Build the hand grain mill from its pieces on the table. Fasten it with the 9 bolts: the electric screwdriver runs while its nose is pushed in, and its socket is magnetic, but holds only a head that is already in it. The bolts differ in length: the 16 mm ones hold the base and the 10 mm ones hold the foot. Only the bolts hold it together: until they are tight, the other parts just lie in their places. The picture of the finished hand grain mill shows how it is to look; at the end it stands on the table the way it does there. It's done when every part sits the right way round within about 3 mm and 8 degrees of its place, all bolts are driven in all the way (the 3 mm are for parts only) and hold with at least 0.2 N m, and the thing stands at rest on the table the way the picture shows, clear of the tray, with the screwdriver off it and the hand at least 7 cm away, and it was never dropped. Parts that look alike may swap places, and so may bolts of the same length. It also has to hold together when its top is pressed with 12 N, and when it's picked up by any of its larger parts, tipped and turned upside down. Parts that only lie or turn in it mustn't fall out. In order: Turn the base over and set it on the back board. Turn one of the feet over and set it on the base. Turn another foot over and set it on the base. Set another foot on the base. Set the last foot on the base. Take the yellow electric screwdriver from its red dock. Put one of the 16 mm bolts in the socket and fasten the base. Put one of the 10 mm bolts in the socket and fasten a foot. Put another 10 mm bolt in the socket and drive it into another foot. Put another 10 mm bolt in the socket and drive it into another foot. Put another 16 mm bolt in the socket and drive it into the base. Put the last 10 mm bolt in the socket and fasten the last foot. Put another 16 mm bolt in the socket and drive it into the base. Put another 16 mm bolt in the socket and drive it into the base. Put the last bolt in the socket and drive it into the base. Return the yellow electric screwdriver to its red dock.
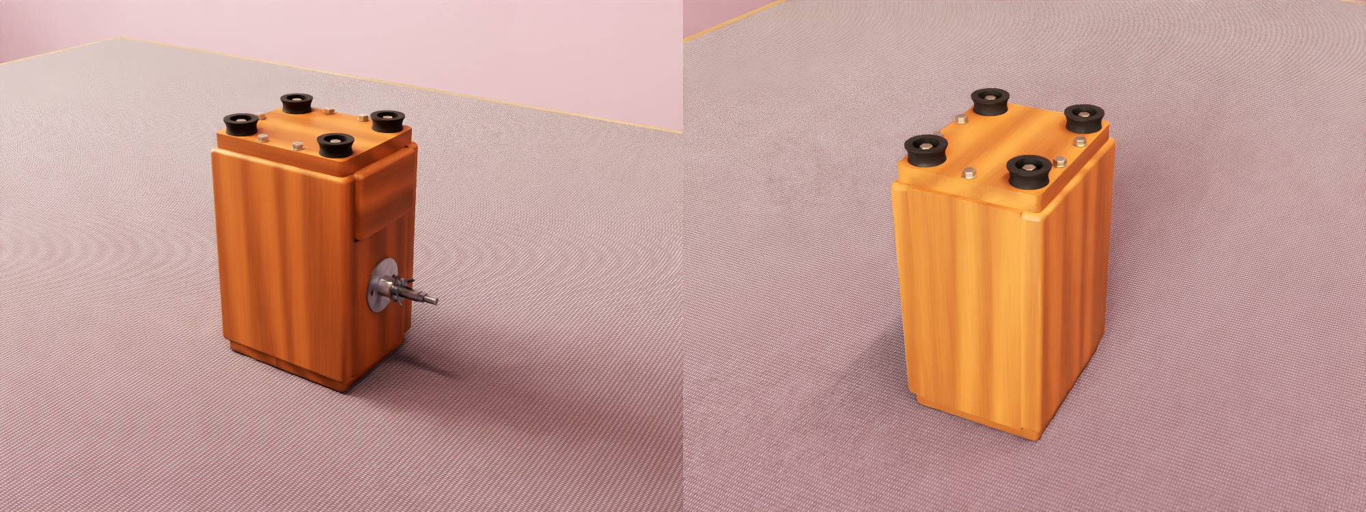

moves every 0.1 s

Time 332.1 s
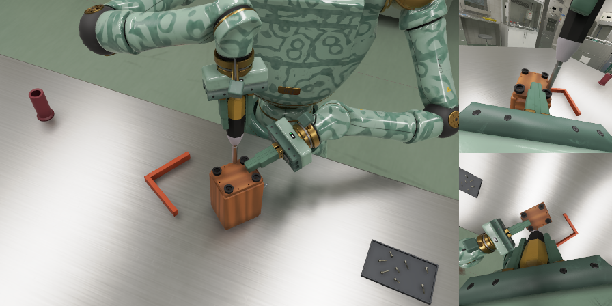C551 R504664403502599488403499476034e439634437 L510694398412522457456501590000e627696435

hold
R499504499
hold
hold
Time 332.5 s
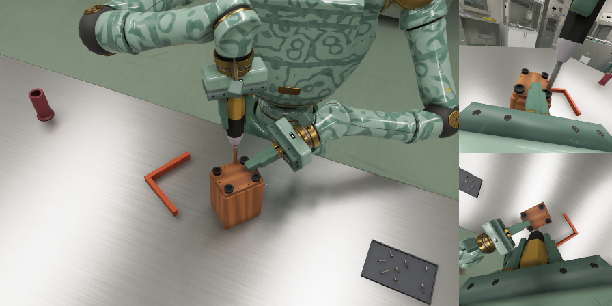C551 R504664403502599488403499476034e439634438 L510694398412522457456501590000e627696435

R499504498
hold
R499505498
hold
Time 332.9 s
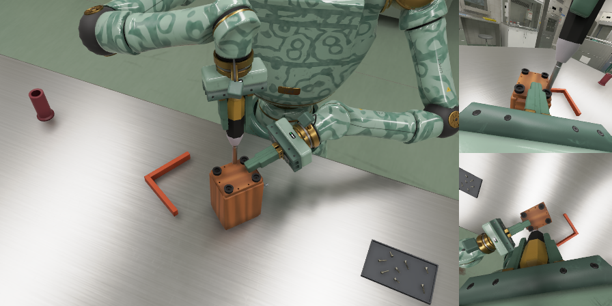C551 R504665403502599488403499476034e439634438 L510694398412522457456501590000e627696435

hold
hold
hold
hold
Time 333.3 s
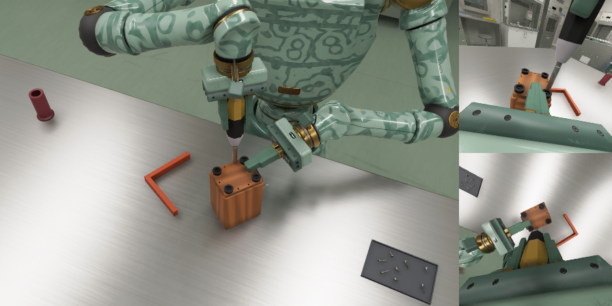C551 R504665403502599488403499475034e439634438 L510694398412522457456501590000e627696435

R499504499
hold
hold
hold
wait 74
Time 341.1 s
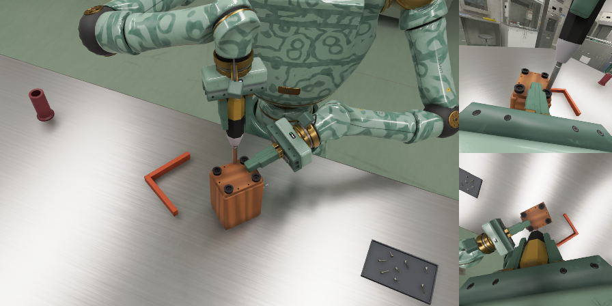C551 R504665403502599488403499476034e439634438 L510694398412522457456501590000e627696435

hold
hold
hold
R499503498
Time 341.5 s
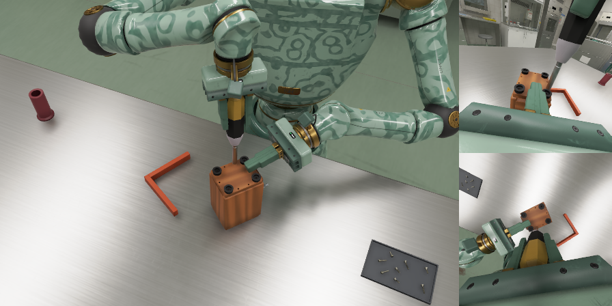C551 R504665403502599488403499476034e439634438 L510694398412522457456501590000e627696435

R499500499
R499497499
R499492499 L500514498
R499486499 L500512498
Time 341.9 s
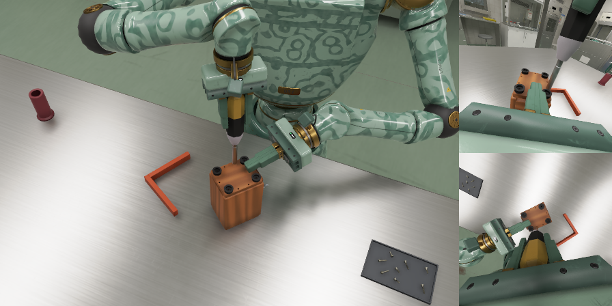C551 R504664403502599488403499476034e439633438 L510694398412522457456501590000e627696435

R500480499 L501509499
R501480499 L502505500
R500484499 L504500501
R500489500 L508494504
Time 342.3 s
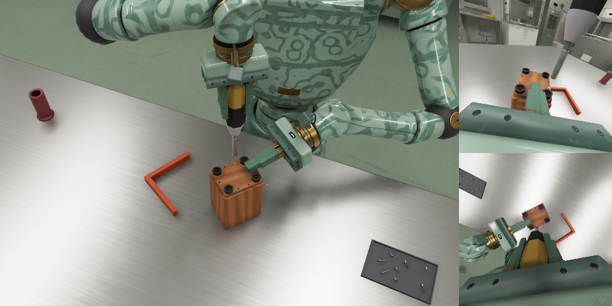C551 R504656402502599488403499476034e440626438 L510694398413525457456501590000e628695434

L515488508
L522485512501500500500
L529487515503499500500
R500499500 L531490515507497500500e526496512
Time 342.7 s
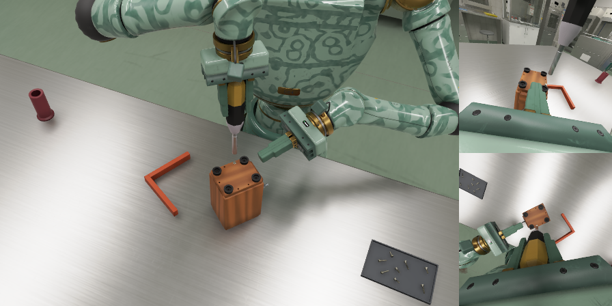C551 R504655402502599488403499476034e440625438 L519689402414527457455499589000e636691435

L529492512513494501500
L524495508520490503500
L519498503526486504500
R500499501 L517501499529483504500
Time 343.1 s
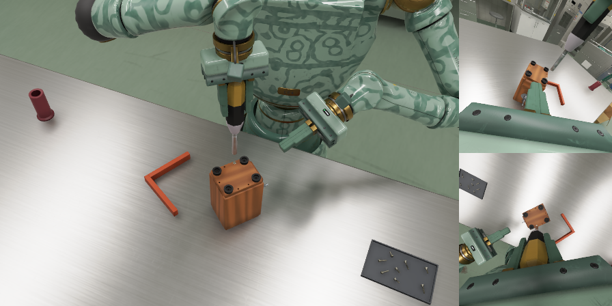C551 R504655402502599488403499476034e440625438 L529687406419536454445475580000e641691439

L517502496531481505500
L517503494531480505500
L518504492530479505500
L520505490529478506500
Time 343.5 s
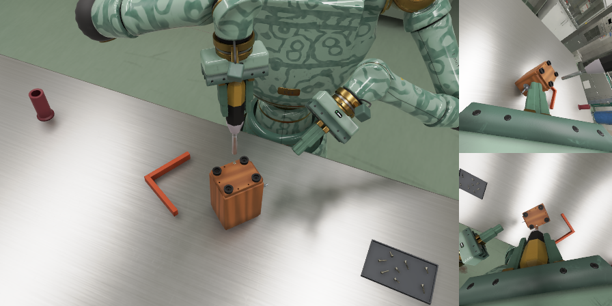C551 R504655402502599488403499476034e440625438 L537688403429551452430444544000e639692438

L521506488527476506500
L522507486527475506500
L521507485526475506500e496499496
L521508484524474506500
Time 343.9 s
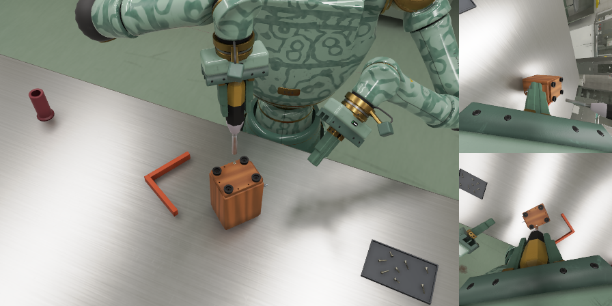C551 R504655402502599488403499476034e440625438 L545690398440564452429429494000e638692437

L523509483524473506500
L524509482523472506514
L525510481522471506510
L524511481521471505500
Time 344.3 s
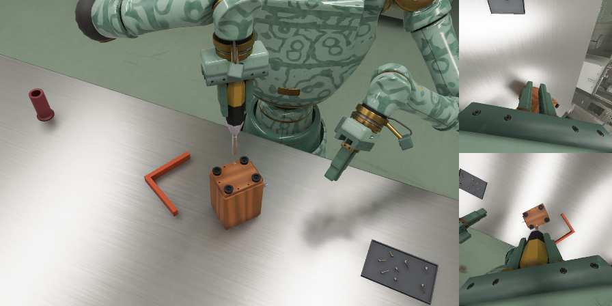C551 R504655402502599488403499476034e440625438 L555694390453575454448434446012e639690435

L524511480520471505500e500494494
L524511480518470506500
L523512480517469506500
L523512480517469505500
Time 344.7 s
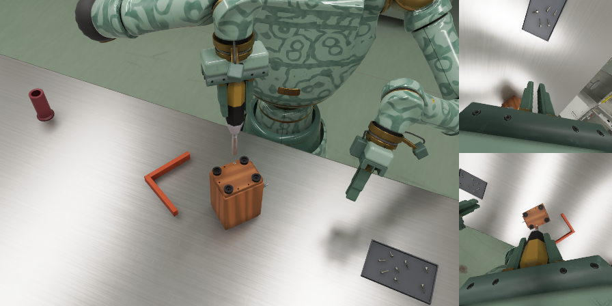C551 R504655402502599488403499476034e440625438 L564699382465584458484451414010e640687433

L523512480516468505500
L523512480515468505500
L522513481514467505500e497496494
L521513481513467504500
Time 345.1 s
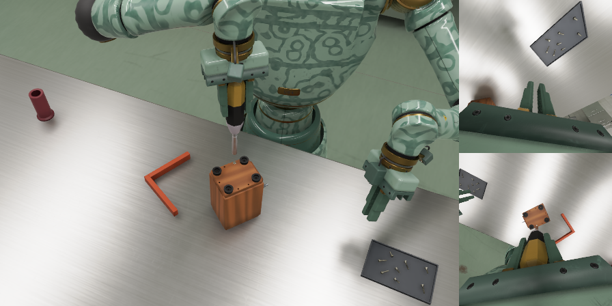C551 R504655402502599488403499476034e440625438 L573704373477591465529472408010e640684430

L521513481513466504500
L520513482512466504500
L519513483511466504500e493497493
L517513484510466503500
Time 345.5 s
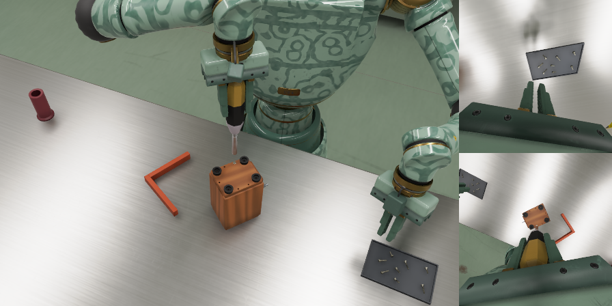C551 R504655402502599488403499476034e440625438 L581710364487595473571490430010e637682427

L516514485510466503500
L516514486509465502500
L514514488509465502500
L513514489508465502500
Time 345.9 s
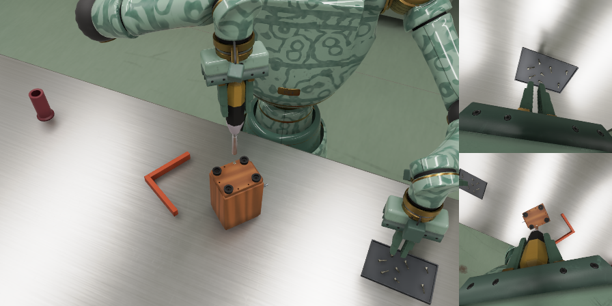C551 R504655402502599488403499476034e440625438 L588716358495598482596500472010e634680423

L511514490508464502500
L509513492507464501500e487499493
L508513494507465500500
L506513496506467500500
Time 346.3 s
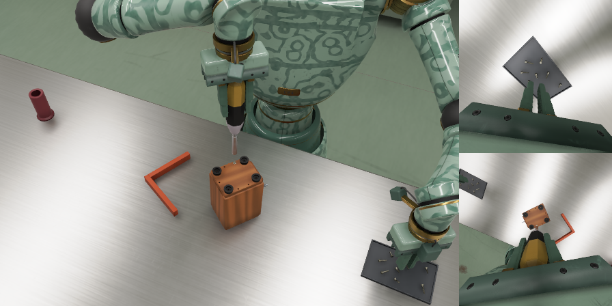C551 R504655402502599488403499476034e440625438 L592722354500600492597502523010e629679420

L505511497505470500500
L503508499504476500500
L501505500503483500500
L500503500501490500500
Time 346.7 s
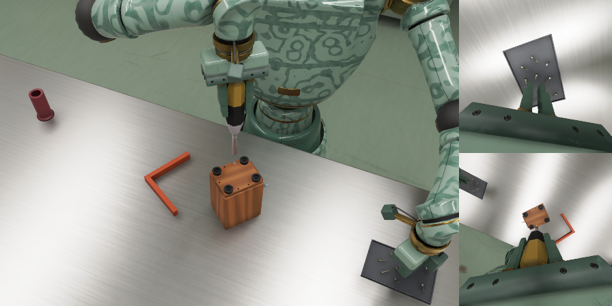C551 R504655402502599488403499476034e440625438 L593726353501600499583499556010e625678418

hold
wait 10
L500499501
hold
hold
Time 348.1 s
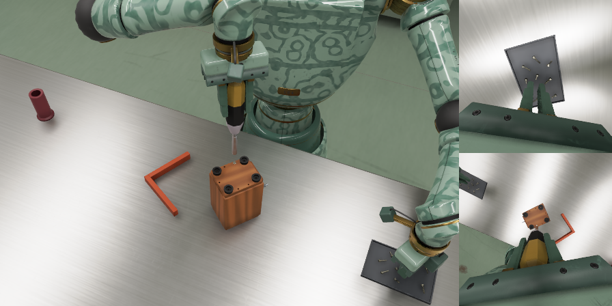C551 R504655402502599488403499476034e440625438 L593727353501600499581499558010e625678418

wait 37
L500500501
L499501502
L498502503
L498505503
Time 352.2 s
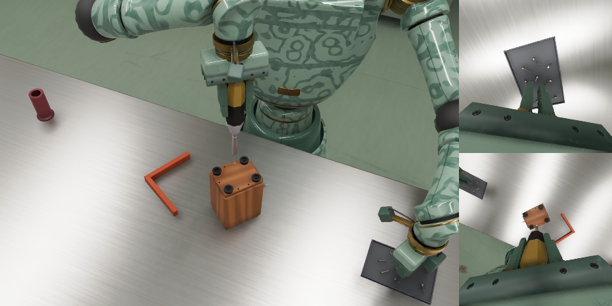C551 R504655402502599488403499476034e440625438 L593727353501600499581499558010e625679419

L498507503
L499507502
L500506501
L500505501
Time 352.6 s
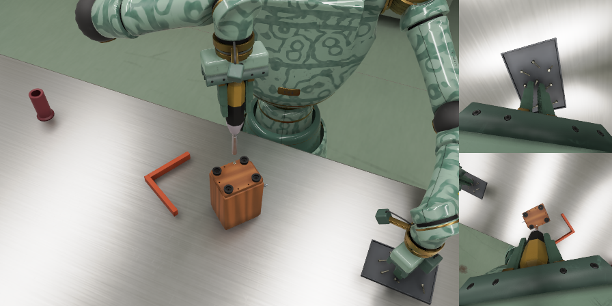C551 R504655402502599488403499476034e440625438 L593731354501600499581499558010e625680419

L500504501
L500503500
hold
hold
L500501501
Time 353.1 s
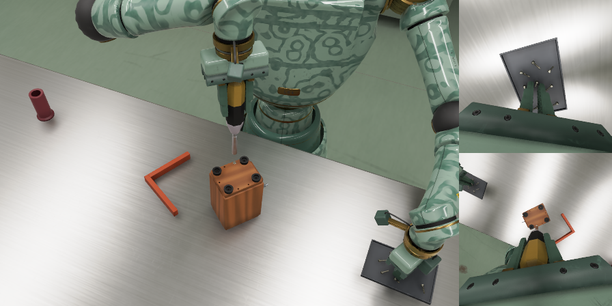C551 R504655402502599488403499476034e440625438 L592732354501600499581499558010e624680420

L500501501500500500497
hold
L500501501500500500497
hold
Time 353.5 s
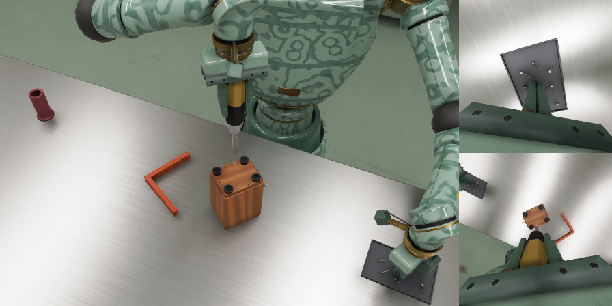C551 R504655402502599488403499476034e440625438 L592732354501600499581500558002e624681420

hold
hold
hold
L501501501500500500504
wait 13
L501500501500500500490
L501499500
L501496499
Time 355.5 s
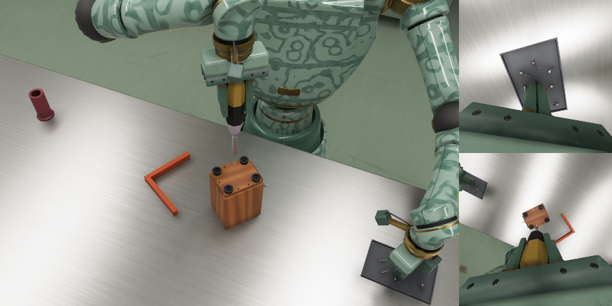C551 R504655402502599488403499476034e440625438 L593731354501600499581500559002e625681420

L502490497499498502500
L503484496498495504500
L503479497497492507500
L499478500497490509500
